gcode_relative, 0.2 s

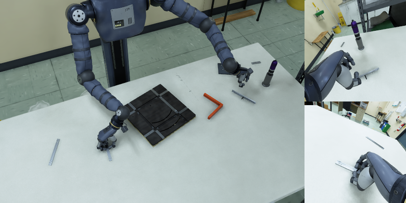R 583 -297 -4, 30 -9 -95, -10 -99 7, 3, tips 18 34 106, 19 59 107, 6 44 63, -10 41 57, -21 42 51. L 564 548 106, 28 14 -95, 44 -90 -1, 13, tips 17 -27 107, 17 -67 108, 6 -43 74, -9 -40 66, -21 -39 60. Base. Camera 1427 -424 1369, -58 27 -77, 41 91 0

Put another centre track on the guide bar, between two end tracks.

T1 G91 G1 X0.1 Y0.4 Z2.9 A0.0 B0.0 C0.0 S0.5
T2 G91 G1 X0.0 Y0.0 Z0.0 A0.0 B0.0 C0.0 S12.9
